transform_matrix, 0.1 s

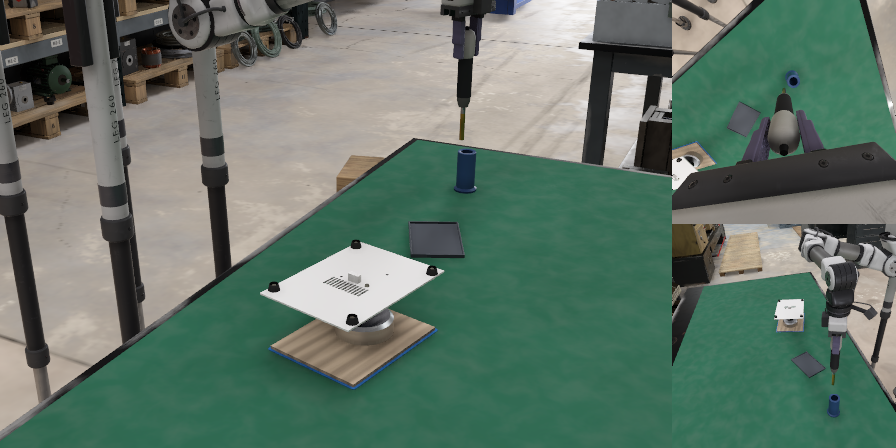R 594 364 303, 0 -1 -100, 34 94 -1, 35. Base. Camera 1153 -1236 670, -43 81 -40, 88 47 -1
matrix: -0.941 0.339 0.002 0.594 0.339 0.941 -0.007 0.364 -0.004 -0.006 -1.000 0.303; gripper: 0.035
base: 0.000 0.000 0.000

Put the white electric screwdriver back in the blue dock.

matrix: -0.941 0.338 0.007 0.593 0.338 0.941 -0.001 0.391 -0.006 0.001 -1.000 0.298; gripper: 0.000
